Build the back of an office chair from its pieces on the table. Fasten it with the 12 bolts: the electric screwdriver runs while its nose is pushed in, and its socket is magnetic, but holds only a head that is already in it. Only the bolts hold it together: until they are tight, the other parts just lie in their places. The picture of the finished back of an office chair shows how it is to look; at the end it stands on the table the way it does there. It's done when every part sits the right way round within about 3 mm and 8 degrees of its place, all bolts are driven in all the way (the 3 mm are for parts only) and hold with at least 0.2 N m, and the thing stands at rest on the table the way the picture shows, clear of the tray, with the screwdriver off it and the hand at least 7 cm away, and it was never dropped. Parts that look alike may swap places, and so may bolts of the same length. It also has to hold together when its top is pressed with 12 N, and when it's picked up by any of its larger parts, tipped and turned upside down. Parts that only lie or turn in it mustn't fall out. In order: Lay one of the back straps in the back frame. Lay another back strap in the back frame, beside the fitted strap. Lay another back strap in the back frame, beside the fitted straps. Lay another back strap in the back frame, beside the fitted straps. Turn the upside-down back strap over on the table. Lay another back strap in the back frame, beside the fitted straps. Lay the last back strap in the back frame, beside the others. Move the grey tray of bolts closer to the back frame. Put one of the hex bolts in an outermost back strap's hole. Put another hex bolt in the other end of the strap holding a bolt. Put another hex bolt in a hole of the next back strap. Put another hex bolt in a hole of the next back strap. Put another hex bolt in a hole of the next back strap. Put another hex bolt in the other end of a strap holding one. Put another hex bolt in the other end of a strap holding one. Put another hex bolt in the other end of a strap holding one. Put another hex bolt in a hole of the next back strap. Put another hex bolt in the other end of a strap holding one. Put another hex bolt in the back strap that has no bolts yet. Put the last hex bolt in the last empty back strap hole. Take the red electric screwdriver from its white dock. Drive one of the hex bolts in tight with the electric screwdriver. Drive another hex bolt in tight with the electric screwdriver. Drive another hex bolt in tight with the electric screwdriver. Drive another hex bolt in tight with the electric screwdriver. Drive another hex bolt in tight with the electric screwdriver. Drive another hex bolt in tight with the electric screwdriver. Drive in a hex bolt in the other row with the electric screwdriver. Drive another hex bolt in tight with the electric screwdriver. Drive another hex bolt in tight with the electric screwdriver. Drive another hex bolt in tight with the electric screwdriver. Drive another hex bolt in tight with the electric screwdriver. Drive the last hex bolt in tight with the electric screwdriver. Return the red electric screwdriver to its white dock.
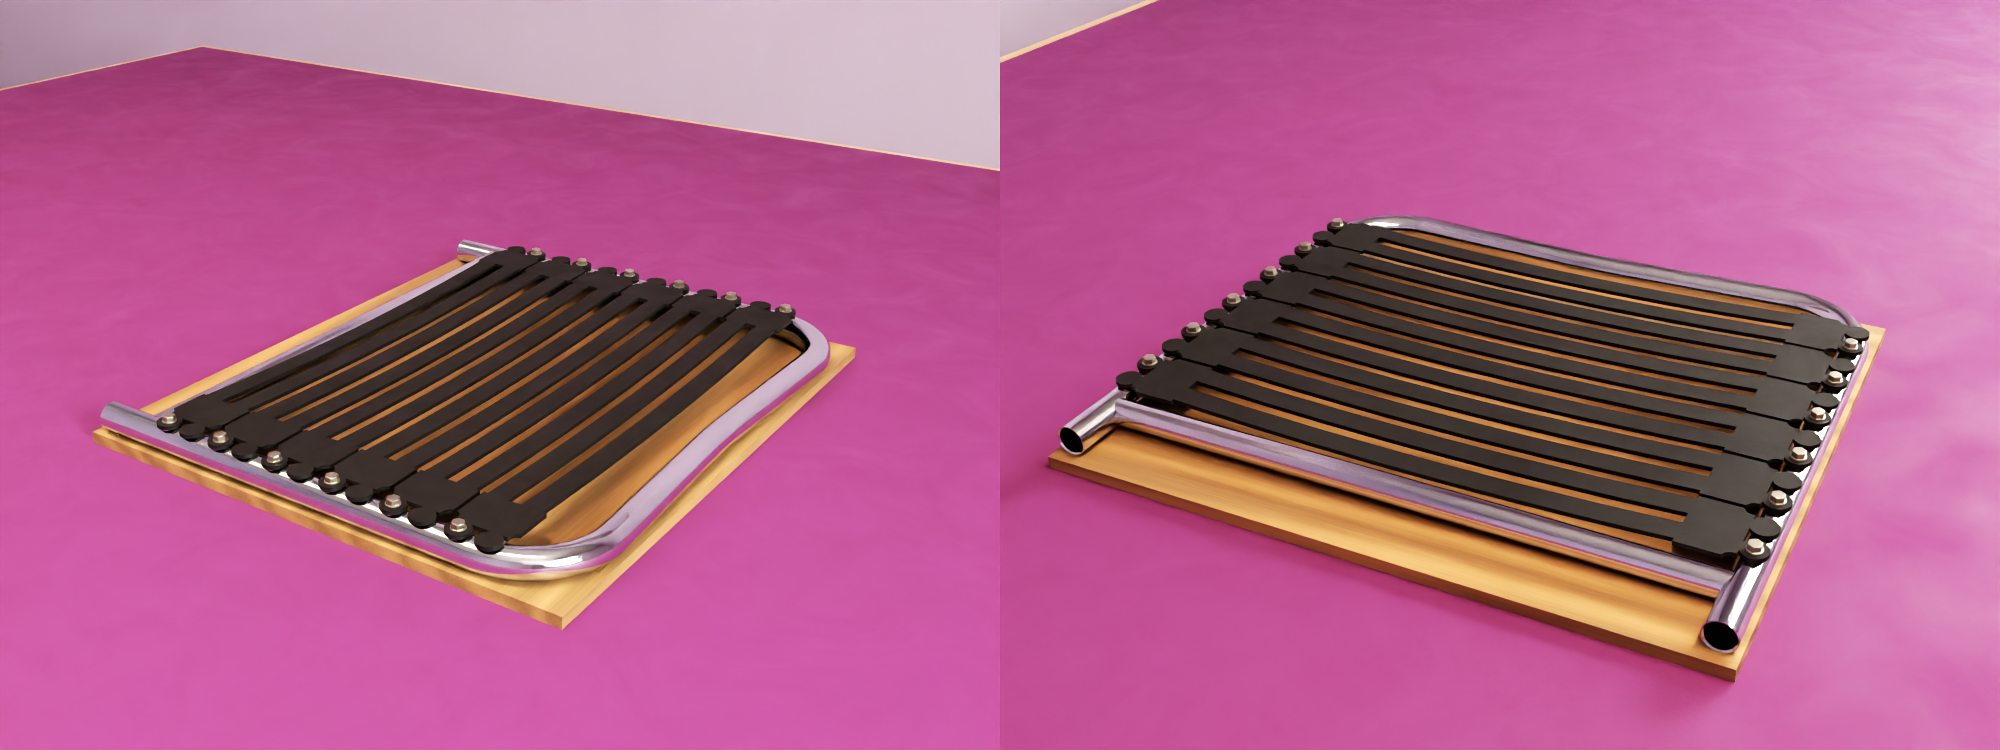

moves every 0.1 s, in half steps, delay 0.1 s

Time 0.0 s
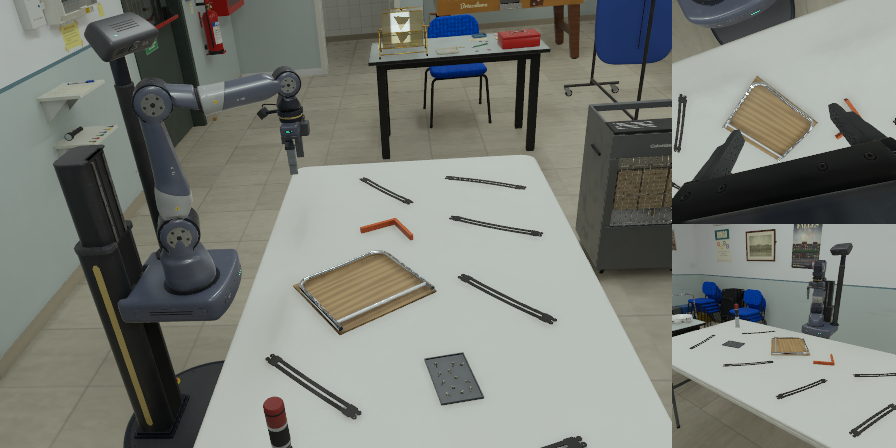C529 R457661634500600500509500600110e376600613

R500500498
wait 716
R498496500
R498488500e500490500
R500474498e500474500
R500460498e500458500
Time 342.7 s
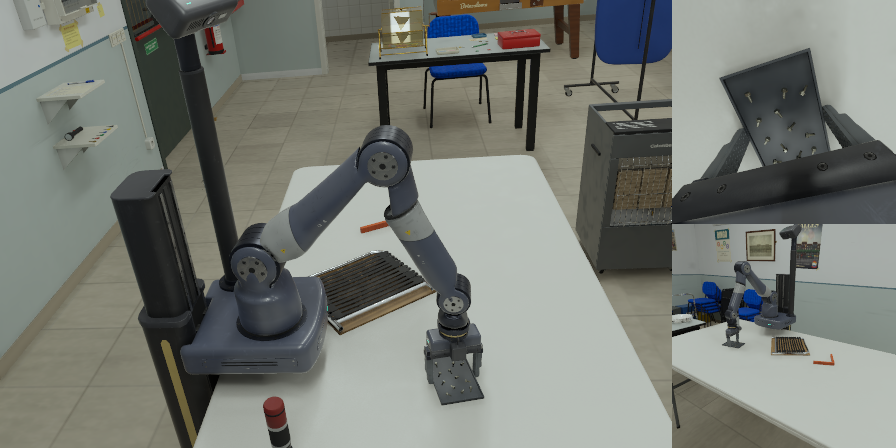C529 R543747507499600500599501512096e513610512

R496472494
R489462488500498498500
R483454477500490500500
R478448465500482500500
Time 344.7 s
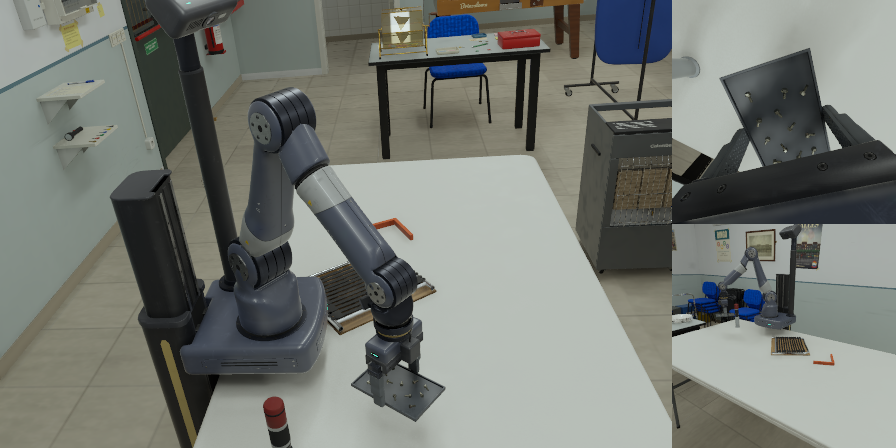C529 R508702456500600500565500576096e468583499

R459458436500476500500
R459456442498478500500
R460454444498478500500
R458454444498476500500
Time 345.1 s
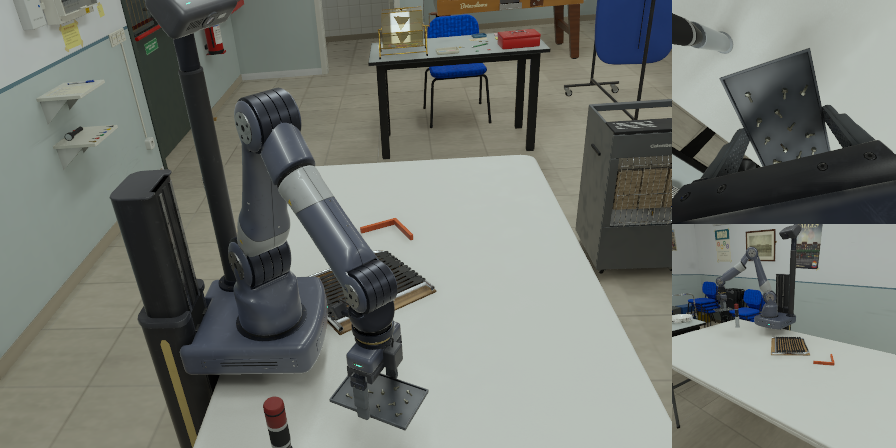C529 R499694443500600500550500587096e463582497

R458456444500476500500
R459456442500476500500
R459456440498476500500
R460456444498476500500
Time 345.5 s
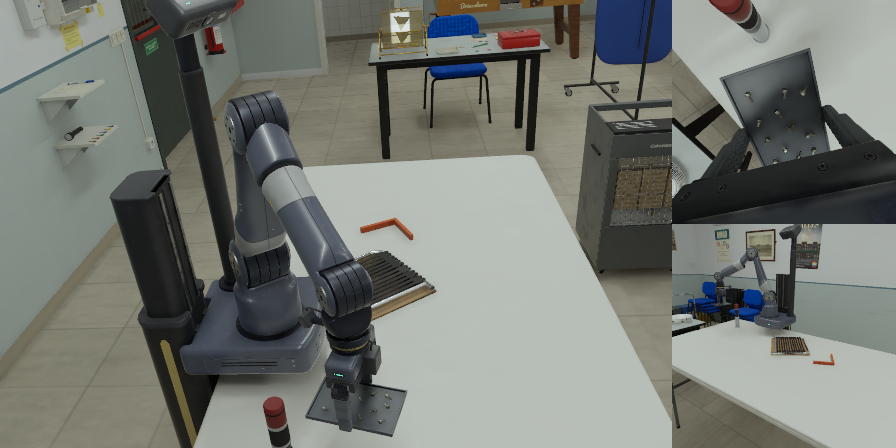C529 R489685430500600501533499594096e458582494

R460456444500476500500
R459458442500474500500
R459460442498474500500
R459458442498474500500
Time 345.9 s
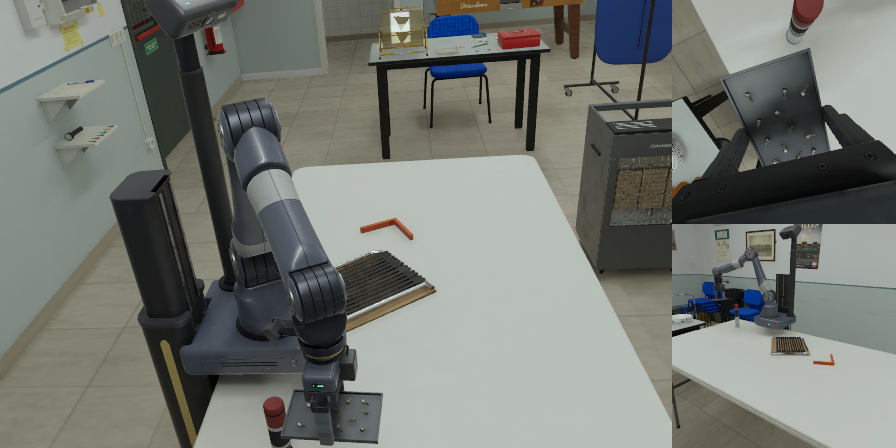C529 R480677417500600501513499599096e455583490

R464460445500474500500
R472468455500476500500
R481476469500482500500
R487484483498490500500
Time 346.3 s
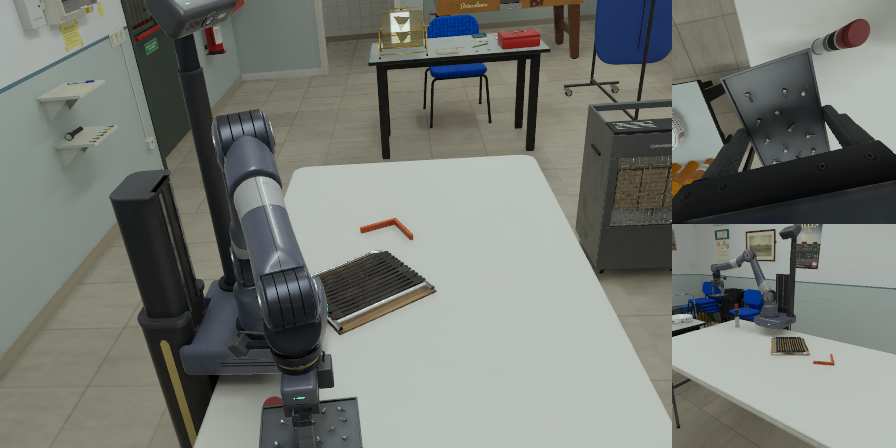C529 R473670406500600501494499600096e453586484

R494490492498494500500
R498492500
hold
hold
hold
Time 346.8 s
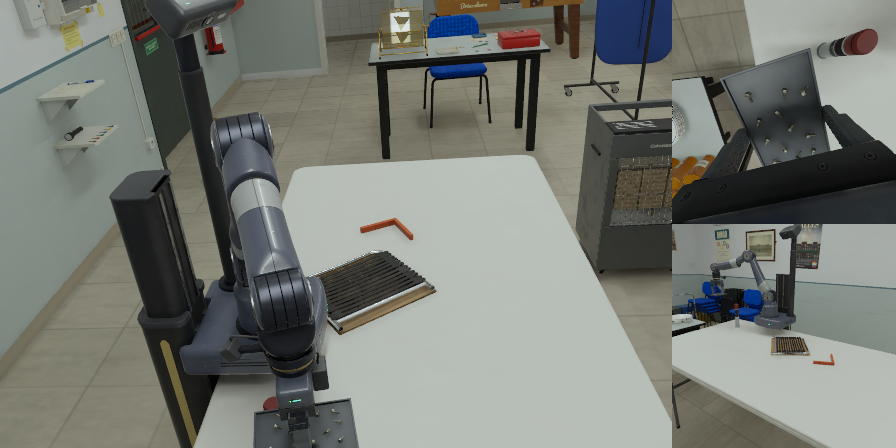C529 R472669404499600500490500600096e453586482

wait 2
B500504500
B500512500
B500521500
B499529500
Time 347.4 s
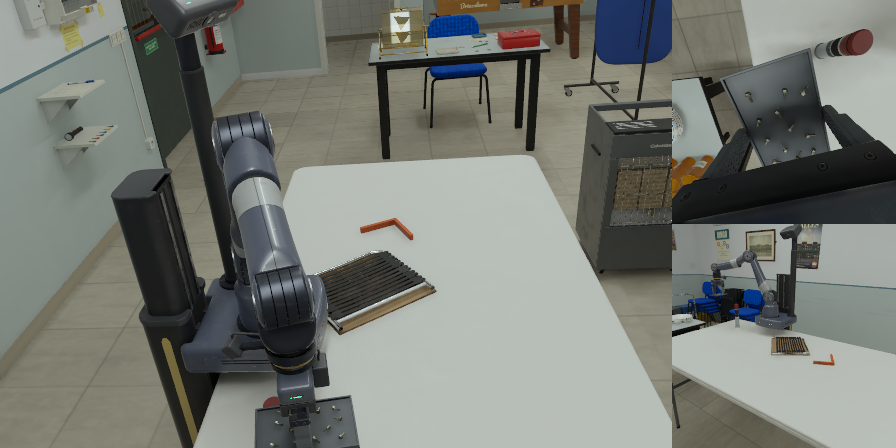C529 R472670407499600501490499600096e453586485

B499537500
B499543500
B499550500
B499556500
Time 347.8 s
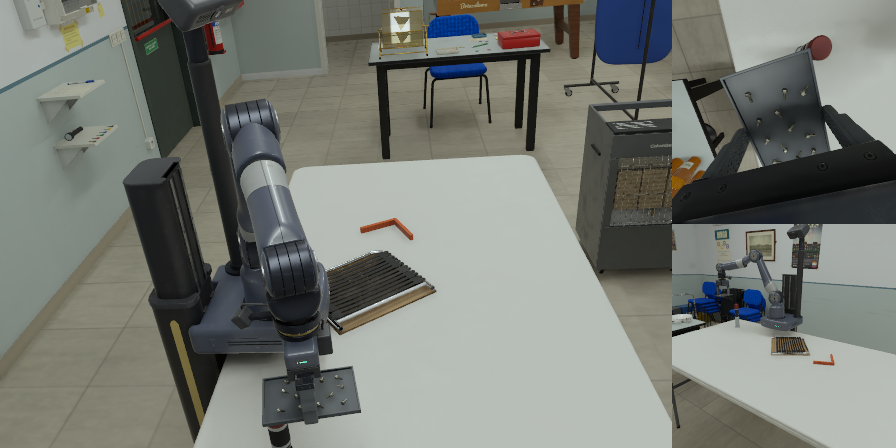C529 R473669424499600500490500600096e454586500

B500561500
B499564500
B499568500
B499568500
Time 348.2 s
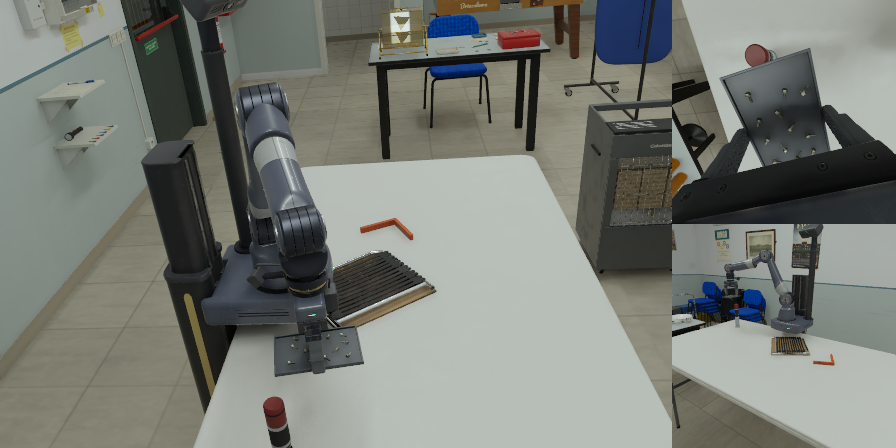C529 R475669452499600500490500600096e456586527

B499570500
B499569500
B499569500
B499565500
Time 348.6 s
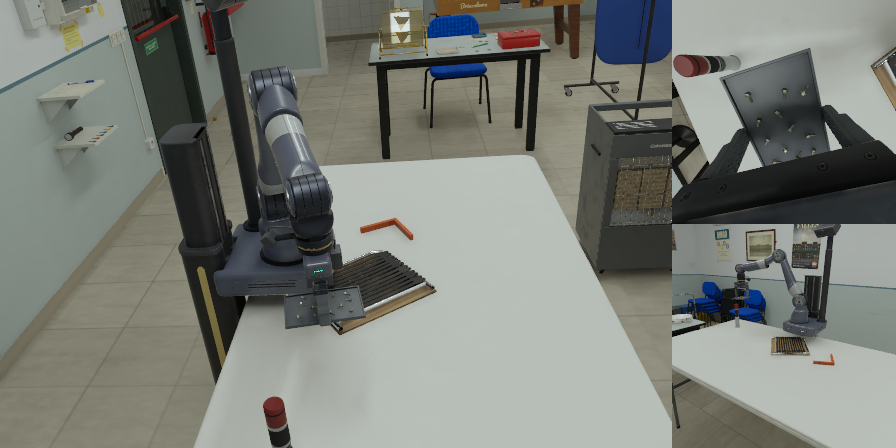C529 R478669482499600500490500600096e458586557

B499562499
B499557499
B499551500
B499545500
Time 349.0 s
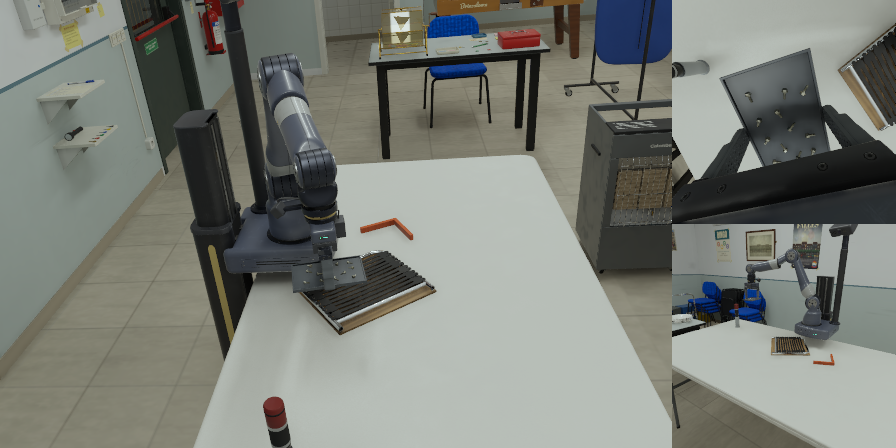C529 R479669509499600500490500600096e460586584

B499538500
B500530500
B500522500
B500514500
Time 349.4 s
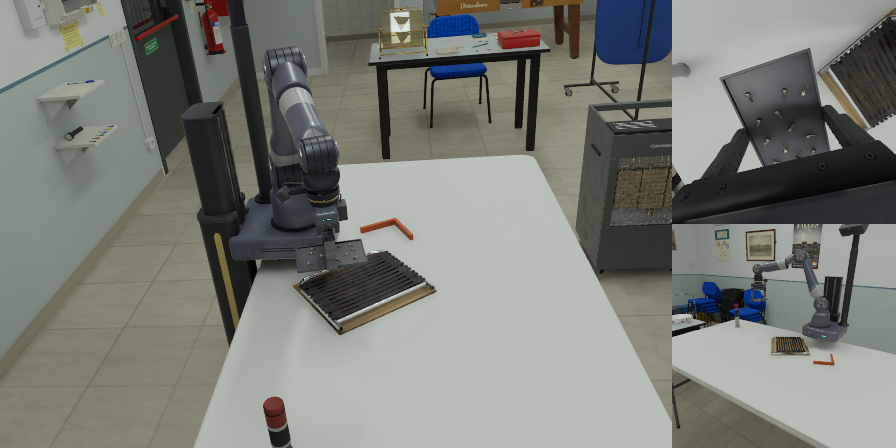C529 R480669524499600500490500600096e461586601

B500506500
hold
hold
hold
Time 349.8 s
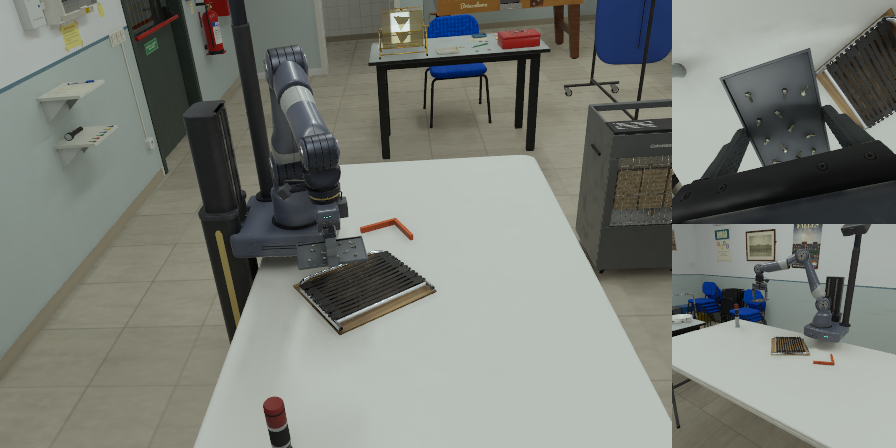C529 R481669526499600500490500600096e462586605

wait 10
R500496502
R500508502
R498526502
R500546500
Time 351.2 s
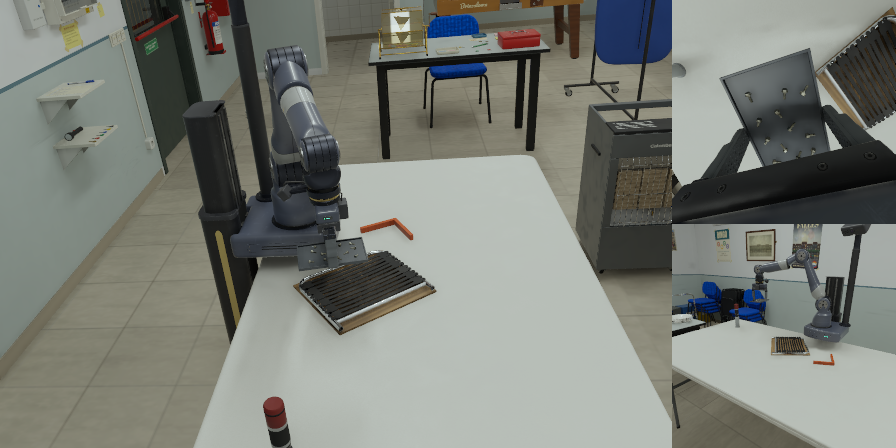C529 R481671526499600500490500600096e462587604

R500562500
R500570498
R496572498
R496572498
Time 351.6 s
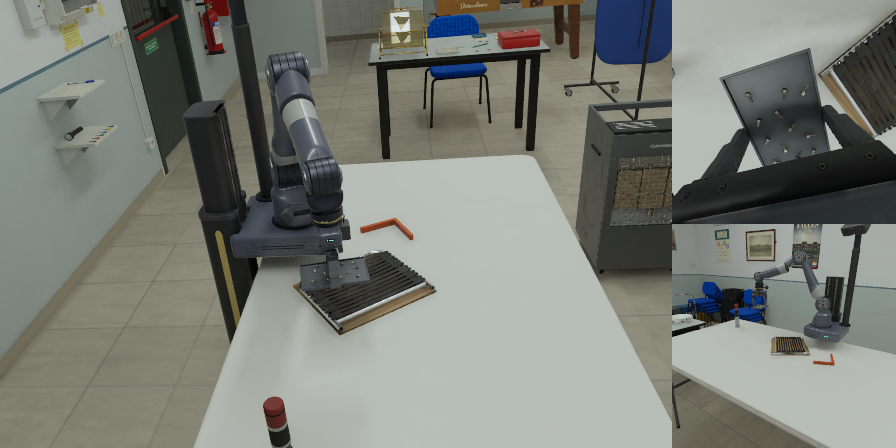C529 R481685525500600500490500600096e463590600

R498570498
R500572500
R500572498
R500576500
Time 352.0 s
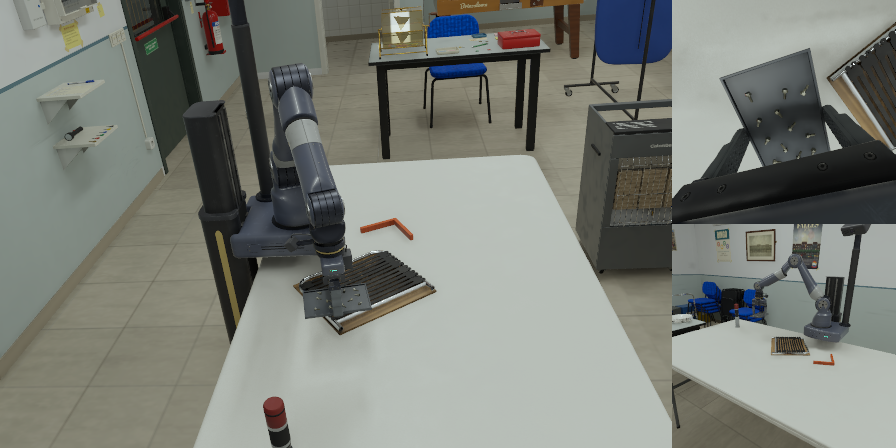C529 R480702524500600500490500600096e464595592

R500576500
R500572500
R500574502
R500574502
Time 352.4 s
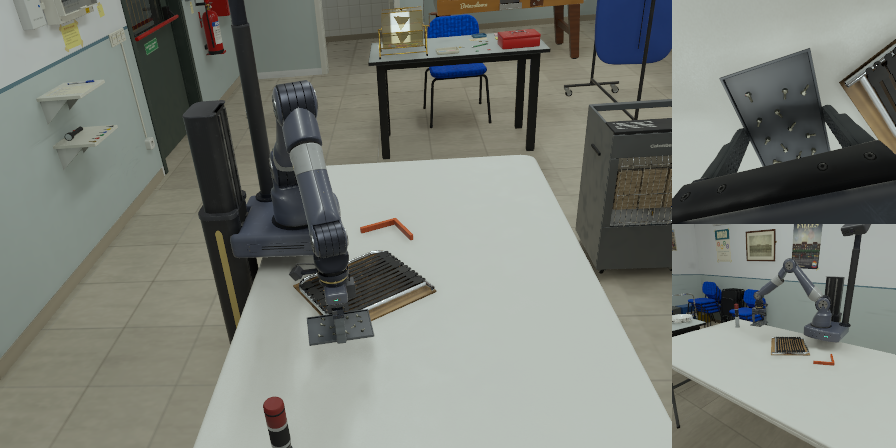C529 R480721524500600500490500600096e467603583

R498570502
R498560500
R496546498
R496530498
